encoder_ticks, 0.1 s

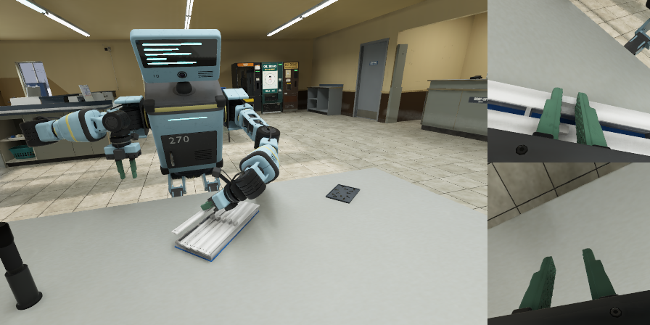R joints 114 65 -78 141 -86 96 -93, 341 -250 151, -1 0 -100, 18 98 0, 34. L joints 104 13 -85 47 -47 93 -103, 533 22 73, -59 -60 -54, -72 70 0, 17. Torso joints 365. Base. Camera 1278 -25 474, -92 23 -32, 25 97 -4
3349,2783,1159,3651,1068,3139,987,34,3227,2191,1082,2582,1516,3101,872,17,365,0,0,2048

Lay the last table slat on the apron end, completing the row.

3348,2784,1159,3651,1068,3139,986,34,3225,2190,1081,2580,1513,3097,870,0,365,0,0,2048
